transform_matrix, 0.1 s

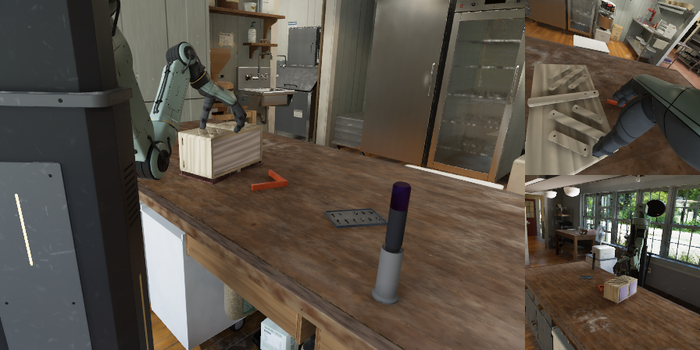R 570 -209 201, 25 5 -97, 19 -98 0, 105, tips 21 -7 149, 26 122 150, 5 112 151, -19 101 147. Base. Camera -622 -312 425, 95 -3 -32, -3 -100 2
matrix: 0.950 0.192 0.248 0.570 0.186 -0.981 0.047 -0.209 0.252 0.001 -0.968 0.201; gripper: 0.105; thumb: 0.021 -0.007 0.149; index: 0.026 0.122 0.150; middle: 0.005 0.112 0.151; ring: -0.019 0.101 0.147
base: 0.000 0.000 0.000

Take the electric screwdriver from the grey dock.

matrix: 0.950 0.192 0.248 0.571 0.186 -0.981 0.047 -0.209 0.252 0.002 -0.968 0.201; gripper: 0.115; thumb: 0.020 -0.013 0.148; index: 0.028 0.125 0.149; middle: 0.006 0.125 0.149; ring: -0.017 0.123 0.147
